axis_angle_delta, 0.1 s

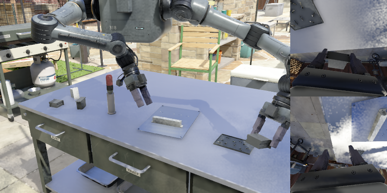R 253 144 167, 26 51 -82, -97 11 -24, 63. L 313 613 115, 42 -33 -85, 62 78 0, 71. Base. Camera 1228 560 601, -86 -36 -36, -38 92 -3

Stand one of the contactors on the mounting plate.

right position: 0.4 2.1 1.5; rotation: 0.46 -0.68 0.56 11.5; gripper: 6.8
left position: -0.3 -4.8 0.9; rotation: -0.13 -0.50 -0.85 12.3; gripper: 5.6
base: 0.0 0.0 0.0
